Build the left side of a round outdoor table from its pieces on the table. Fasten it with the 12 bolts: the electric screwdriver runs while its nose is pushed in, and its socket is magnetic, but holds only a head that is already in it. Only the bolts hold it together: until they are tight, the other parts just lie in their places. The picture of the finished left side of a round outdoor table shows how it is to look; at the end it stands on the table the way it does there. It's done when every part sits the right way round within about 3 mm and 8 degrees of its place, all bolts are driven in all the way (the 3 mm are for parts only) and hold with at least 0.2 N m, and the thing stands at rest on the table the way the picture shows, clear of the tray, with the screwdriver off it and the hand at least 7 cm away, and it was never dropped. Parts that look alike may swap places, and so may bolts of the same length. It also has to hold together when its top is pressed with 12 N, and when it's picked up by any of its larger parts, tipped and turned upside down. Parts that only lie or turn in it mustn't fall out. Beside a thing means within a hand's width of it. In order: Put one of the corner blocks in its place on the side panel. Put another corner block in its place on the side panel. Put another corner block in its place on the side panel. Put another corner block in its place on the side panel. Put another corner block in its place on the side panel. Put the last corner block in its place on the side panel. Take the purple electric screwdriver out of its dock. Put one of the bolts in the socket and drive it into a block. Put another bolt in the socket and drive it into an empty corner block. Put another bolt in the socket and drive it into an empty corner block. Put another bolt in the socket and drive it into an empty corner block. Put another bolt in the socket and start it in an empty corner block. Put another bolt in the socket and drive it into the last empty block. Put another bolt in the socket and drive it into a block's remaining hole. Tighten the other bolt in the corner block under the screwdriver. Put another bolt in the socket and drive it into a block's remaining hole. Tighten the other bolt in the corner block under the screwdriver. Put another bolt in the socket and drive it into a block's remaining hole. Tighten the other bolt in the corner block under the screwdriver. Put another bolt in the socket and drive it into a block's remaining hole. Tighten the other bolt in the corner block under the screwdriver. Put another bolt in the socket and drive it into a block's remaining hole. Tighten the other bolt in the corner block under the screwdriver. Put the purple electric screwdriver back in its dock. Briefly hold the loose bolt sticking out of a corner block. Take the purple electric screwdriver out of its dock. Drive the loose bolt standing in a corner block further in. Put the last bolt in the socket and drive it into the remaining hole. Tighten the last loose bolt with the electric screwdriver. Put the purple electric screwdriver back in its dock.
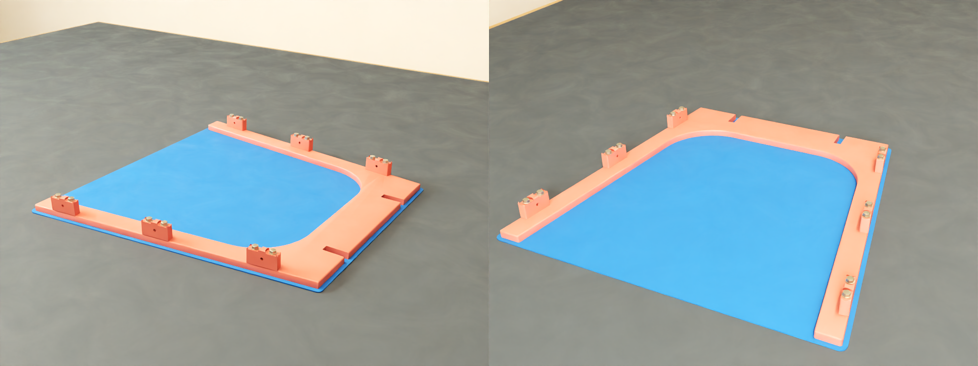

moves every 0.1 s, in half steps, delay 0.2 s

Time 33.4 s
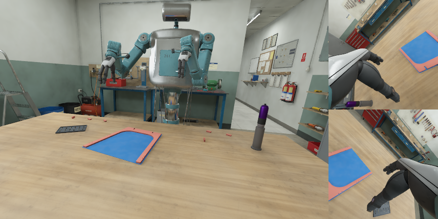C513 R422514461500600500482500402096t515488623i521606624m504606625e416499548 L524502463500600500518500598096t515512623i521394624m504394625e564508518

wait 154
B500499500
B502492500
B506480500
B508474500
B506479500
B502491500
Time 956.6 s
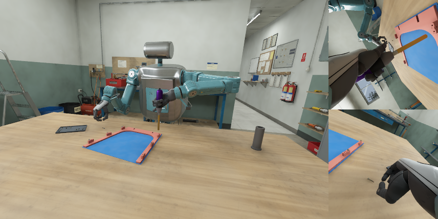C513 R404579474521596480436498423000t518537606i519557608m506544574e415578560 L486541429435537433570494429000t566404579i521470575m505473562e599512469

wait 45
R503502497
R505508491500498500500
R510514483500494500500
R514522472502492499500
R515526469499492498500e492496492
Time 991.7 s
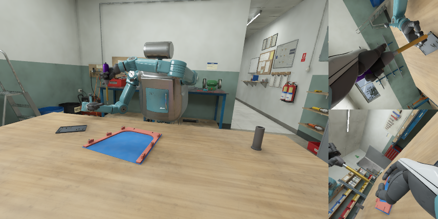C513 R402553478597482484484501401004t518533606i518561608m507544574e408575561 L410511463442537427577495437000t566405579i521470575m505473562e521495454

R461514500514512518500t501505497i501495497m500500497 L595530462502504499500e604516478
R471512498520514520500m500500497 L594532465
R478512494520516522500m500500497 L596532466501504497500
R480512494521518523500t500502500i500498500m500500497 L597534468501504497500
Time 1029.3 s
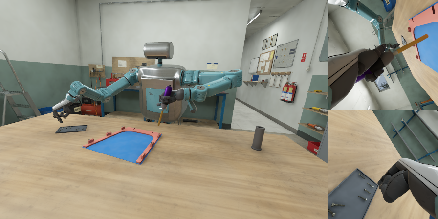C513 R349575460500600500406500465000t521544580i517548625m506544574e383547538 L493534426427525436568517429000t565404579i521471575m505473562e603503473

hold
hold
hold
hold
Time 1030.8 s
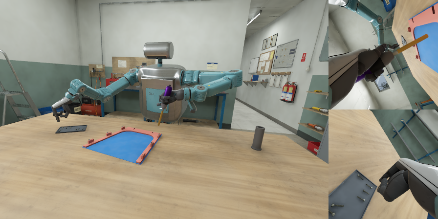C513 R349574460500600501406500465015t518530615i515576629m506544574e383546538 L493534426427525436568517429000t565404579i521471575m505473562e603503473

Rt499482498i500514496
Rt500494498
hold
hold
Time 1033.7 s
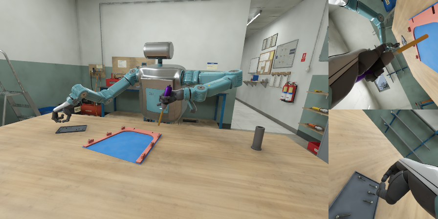C513 R349580460500600491402499482000t518536604i519552605m506544569e386551539 L493534426427525436568517429000t565404579i521471575m505473562e603503473

hold
Rm500501502
hold
hold
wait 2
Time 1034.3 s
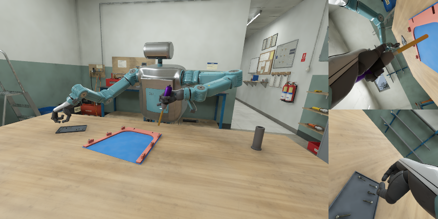C513 R349580460500600491402499482000t518536606i518557608m506543574e386551539 L493534426427525436568517429000t565404579i521471575m505473562e603503473

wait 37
Rt500503496i499501506
Rt501507488i499495513
Rt502507483i499491515
Rt503505482
Rt502502486i500493502
Rt501501491
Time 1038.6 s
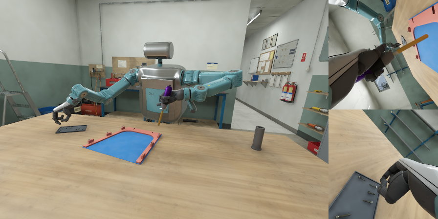C513 R349580460500600491402499482000t519543593i517554625m506544574e386551539 L493534426427525436568517429000t565404579i521471575m505473562e603503473

Rt501500495i500497499
hold
Ri500499500
hold
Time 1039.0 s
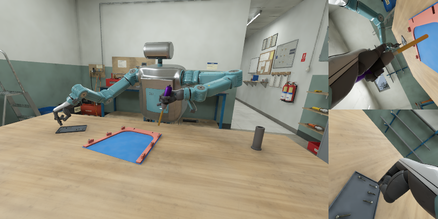C513 R349580460500600491402499482000t521544581i517547624m506544574e386551539 L493534426427525436568517429000t565404579i521471575m505473562e603503473

Ri500501500
hold
hold
hold
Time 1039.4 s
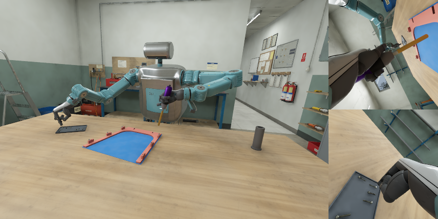C513 R349580460500600491402499482000t521544581i518546624m506544574e386551539 L493534426427525436568517429000t565404579i521471575m505473562e603503473

R501492497500496500500i500502501
R502480495503492501500
R503468488503484501500
R504460481503478501500
R504462474504472500500
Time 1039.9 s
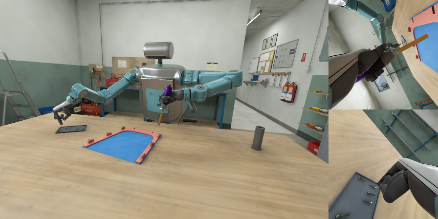C513 R349577459500600492402498478000t521544581i518547624m506544574e385549538 L493534426427525436568517429000t565404579i521471575m505473562e603503473

R504474470507466501500
R506490464505462502500
R506502464505464502500
R504514470505470502500
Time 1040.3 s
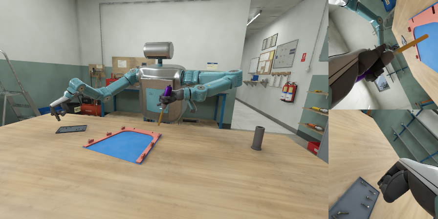C513 R350570453501600496410499456000t521544581i518548625m506544574e384544534 L493534426427525436568517429000t565404579i521471575m505473562e603503473

R503522477503474501500
R503528483502482499500
R502530490500490500500
R502530495500496500500
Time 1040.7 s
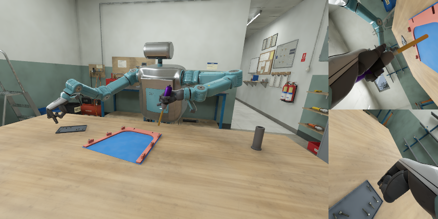C513 R351574447500600500422500438000t521544581i518548625m506544574e385543532 L493534426427525436568517429000t565404579i521471575m505473562e603503473

R499528498
R499520498
R500514500
hold
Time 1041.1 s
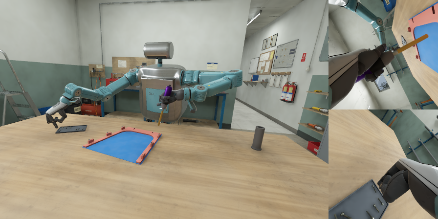C513 R351580446500600500423501436000t521544581i518548625m506544574e386544532 L493534426427525436568517429000t565404579i521471575m505473562e603503473

R500502500
hold
hold
hold
hold
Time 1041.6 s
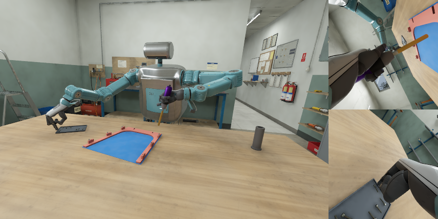C513 R351581446500600500423500436000t521544581i518548625m506544574e386545532 L493534426427525436568517429000t565404579i521471575m505473562e603503473

R500502500
R500504500
R501506502
R501506502
R501506502
R500506500
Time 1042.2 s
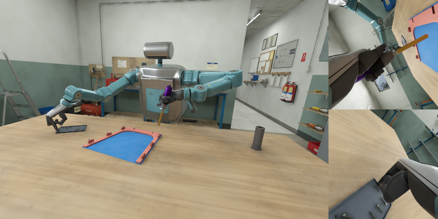C513 R351582446500600500423500436000t521544581i518548625m506544574e387545532 L493534426427525436568517429000t565404579i521471575m505473562e603503473

R500500500
hold
Ri499500500
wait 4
Ri499501500
hold
R498498501i500501500
R500496500
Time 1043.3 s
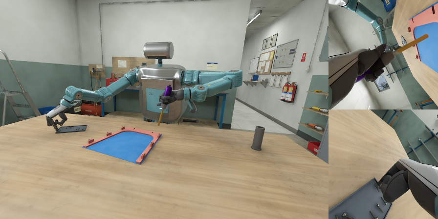C513 R351583446500600500423500436000t521544581i517547624m506544574e387545532 L493534426427525436568517429000t565404579i521471575m505473562e603503473

R503496501i500502501
R506498499i500502501
R509500500
R513500501
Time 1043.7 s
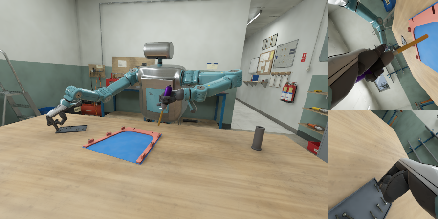C513 R352582446500600500423500436000t521544581i518547624m506544574e387545532 L493534426427525436568517429000t565404579i521471575m505473562e603503473

R513500501
R512500501
R512502501
R511496500
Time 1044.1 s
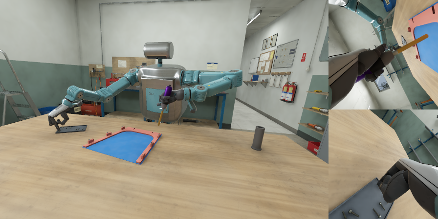C513 R354582446500600500423500436000t521544581i518548625m506544574e387546533 L493534426427525436568517429000t565404579i521471575m505473562e603503473

R508486499
R504474500
R501462502
R498458501
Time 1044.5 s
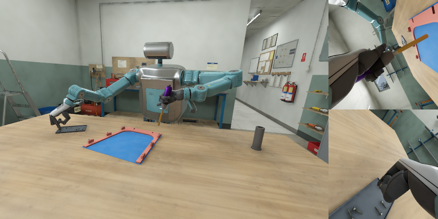C513 R356579446500600500423500436000t521544581i518548625m506544574e387546532 L493534426427525436568517429000t565404579i521471575m505473562e603503473

R497466499
R497478499
hold
hold
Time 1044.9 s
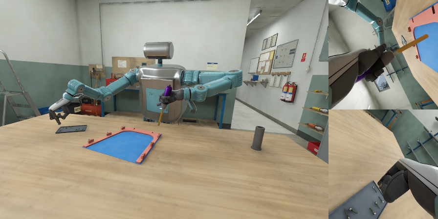C513 R356572446500600500423500436000t521544581i518548625m506544574e386544531 L493534426427525436568517429000t565404579i521471575m505473562e603503473

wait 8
Rt500500504i499505502
Rt499496522i498519504
Rt496476540i497539503
Rt494452538i498548499
Rt495449521i500536497
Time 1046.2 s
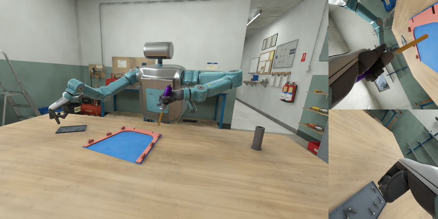C513 R355572446500600500423500436000t521543594i516559627m506544574e386543531 L493534426427525436568517429000t565404579i521471575m505473562e603503473

Rt498469505
Rt500485498i501511497
Rt500494499i500506498
Rt500495499
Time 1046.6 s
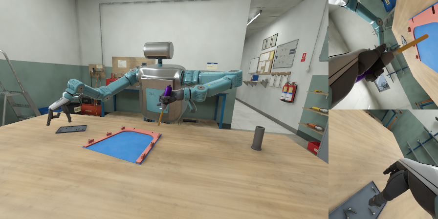C513 R355572446500600500423500436064t515493624i515601625m506544574e386543531 L493534426427525436568517429000t565404579i521471575m505473562e603503473

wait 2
Rt500501500i500498501
R498500501497498499500t500506501i500493501
R498502501497496497500t500511501i500488501
R497504503493492494500t500514500i500488498
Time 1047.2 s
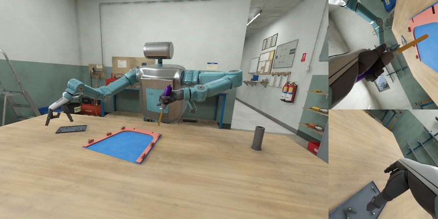C513 R355572446501600499424500435068t516490623i515601625m506544574e386544532 L493534426427525436568517429000t565404579i521471575m505473562e603503473

R498506505489490490500t500513496i500489492
R498510505485486485500t500512489i500488485
R495514504481484482500t500512484i500489485
R493518505482484484500t500509486i501490490
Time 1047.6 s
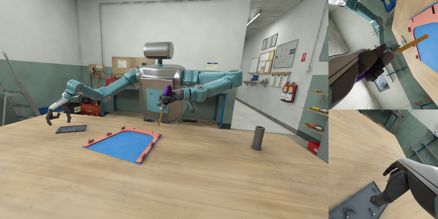C513 R355574446508599492429500430041t516507620i516583618m506544574e384546536 L493534426427525436568517429000t565404579i521471575m505473562e603503473

R496522506483486486500t500511492i501490496
R496524506487490490500t501511497i501491499
R497522503492494492500t501510499i501489500
R498514501496496495500t501509499i501488500
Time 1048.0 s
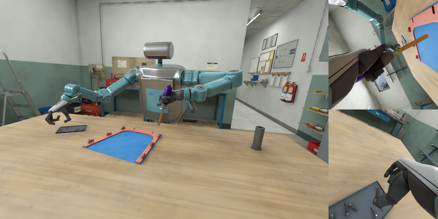C513 R355578447519596482436498423022t516521607i517570608m506544574e383550542 L493534426427525436568517429000t565404579i521471575m505473562e603503473

R500506500t501506500i501489500
Rt501504500i501495500
Rt500506500i500497500
Rt500507500
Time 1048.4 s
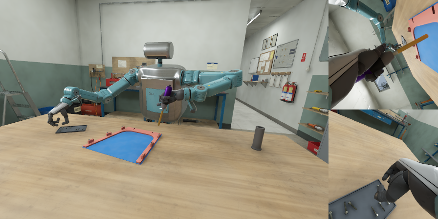C513 R355580447522596480438498422006t518530607i518558608m506544574e383550542 L493534426427525436568517429000t565404579i521471575m505473562e603503473

Rt500498499i501497499
Rt500499498i501495497m500500497
Rt500501498i501494497
Rm500500497
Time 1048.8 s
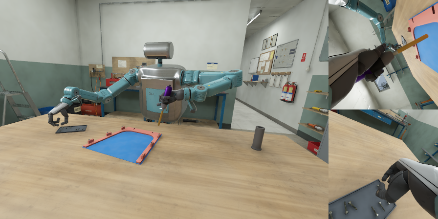C513 R355580447522596480438498422003t518532606i519556607m506544573e383550542 L493534426427525436568517429000t565404579i521471575m505473562e603503473

Ri500498499m500500497
Rt500497502i499505503m500500499
Rt500502502i499505503m500499503
hold
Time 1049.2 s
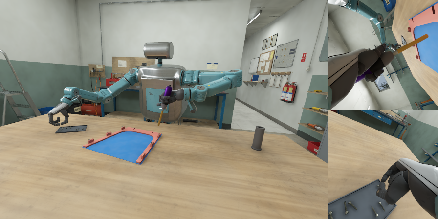C513 R355580447522596480438498422000t518535605i519553606m507544570e383550542 L493534426427525436568517429000t565404579i521471575m505473562e603503473

Rt500503500i500502500
Rm500501502
hold
hold
hold
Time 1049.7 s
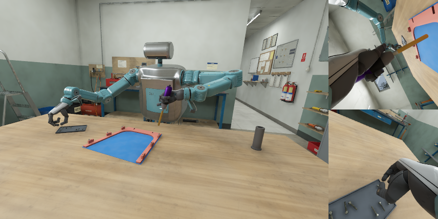C513 R355580447522596480438498422000t518537606i519557608m507544574e383550542 L493534426427525436568517429000t565404579i521471575m505473562e603503473

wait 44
R499500503
R494502516
R490504526
R492504521
hold
hold
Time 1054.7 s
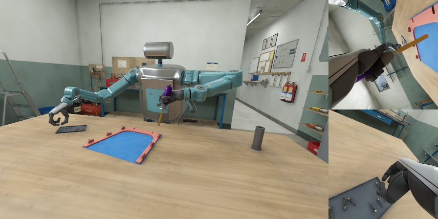C513 R353580450521596480438498422000t518537606i519557608m507544574e382551546 L493534426427525436568517429000t565404579i521471575m505473562e603503473

hold
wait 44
R500494500
R500472500
R500448500500502500500
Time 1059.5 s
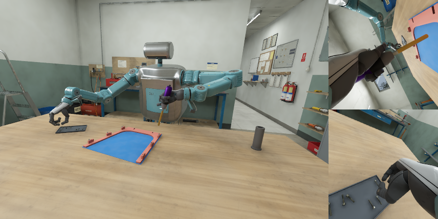C513 R353580451522596480438498422000t518537606i519557608m507544574e382551546 L493534426427525436568517429000t565404579i521471575m505473562e603503473

R501442502
R499450503
R498472501
R500490500
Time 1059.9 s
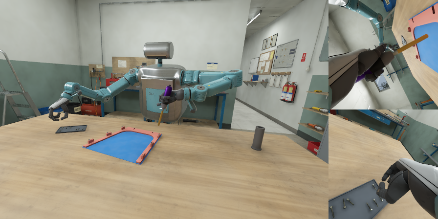C513 R353570451521596480437498422000t518537606i519557608m507544574e380548545 L493534426427525436568517429000t565404579i521471575m505473562e603503473

hold
hold
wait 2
B500498501
B501490507
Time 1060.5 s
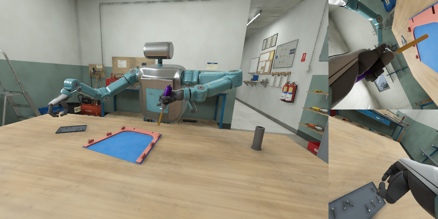C513 R353568451521596480437498422000t518537606i519557608m507544574e380547544 L493534426427525436568517429000t565404579i521471575m505473562e603503473

B502478516
B503464525
B503453532
B504445538
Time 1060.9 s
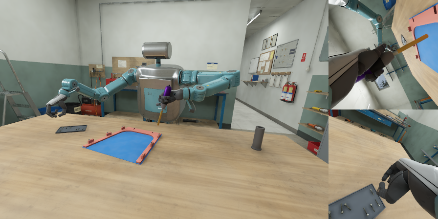C513 R351568447522596481441498420000t518537606i519557608m507544574e373547542 L492534429430525433572517432000t565404579i521471575m505473562e599503481

B505442541
B506442541
B505445538
B504453533
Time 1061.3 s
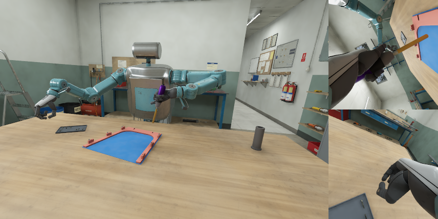C513 R343568437524596484451498413000t518537606i519557608m507544574e353547534 L485533437439525424579517442000t565404579i521471575m505473562e585503502

B503463526
B502476517
B501489508
hold
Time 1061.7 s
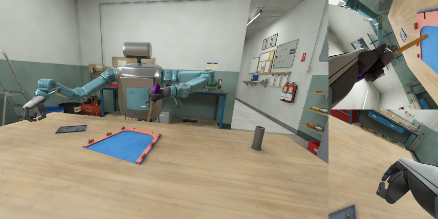C513 R338568430526596486459498409000t518537606i519557608m507544574e340547527 L480533441446525420584516448000t565404579i521471575m505473562e574503514

hold
hold
hold
hold
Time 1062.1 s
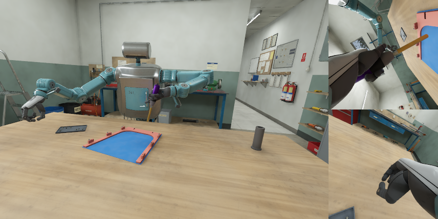C513 R338568429526596486459498409000t518537606i519557608m507544574e340547527 L480534441446525420584517449000t565404579i521471575m505473562e574503515

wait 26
R501500502500498500500
R503500503500494500500
R506502504498490501500
R511504506498482501500
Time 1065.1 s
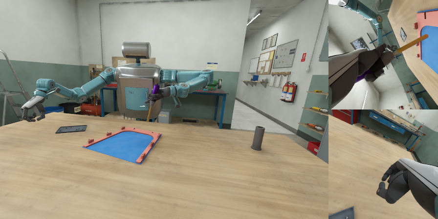C513 R338568430526596487460498408000t518537606i519557608m507544574e340547527 L480534441446525420584517449000t565404579i521471575m505473562e574503515

R517504508499474503500
R520504511497468503500
R522506514496464502500
R522506514496462502500
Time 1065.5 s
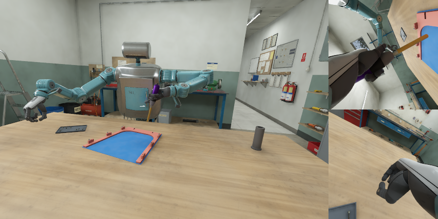C513 R341569431526596490474496403000t518537606i519557608m507544574e339548528 L480534441446525420584517449000t565404579i521471575m505473562e574503515

R523506512496462502500
R525506511499462503500
R525504511499462503500
R524504514496462502500
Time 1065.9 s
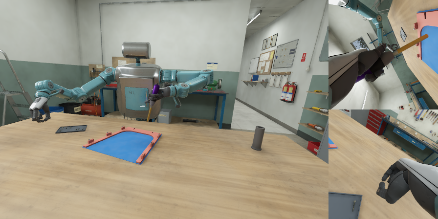C513 R346570434527596494502494400000t518537606i519557608m507544574e339547528 L480534441446525420584517449000t565404579i521471575m505473562e574503515

R524506514496462502500
R523506512496462502500
R525506511497462503500
R525508513497462503500
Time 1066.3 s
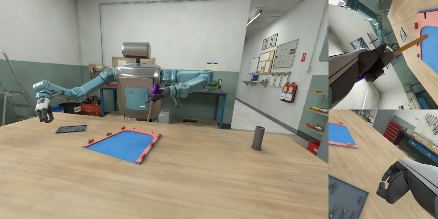C513 R351571437526597500531492405000t518537606i519557608m507544574e339546526 L480534441446525420584517449000t565404579i521471575m505473562e574503515

R525508513499462503500
R525506513499462503500
R525504513496462502500
R524502514496462502500
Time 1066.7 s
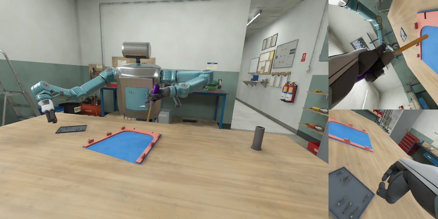C513 R357573440523597505557491418000t518537606i519557608m507544574e341545523 L480534441446525419584517449000t565404579i521471575m505473562e574503515

R524502514499462503500
R524500514497464503500
R525500513497464503500
R524500514497462503500
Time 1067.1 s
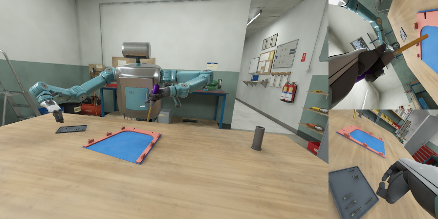C513 R362573443519598509577490437000t518537606i519557608m507544574e344542519 L480534441446525419584517449000t565404579i521471575m505473562e574503515

R524500514499462503500
R525500513499462503500
R525500513496462502500
R524500514496462502500
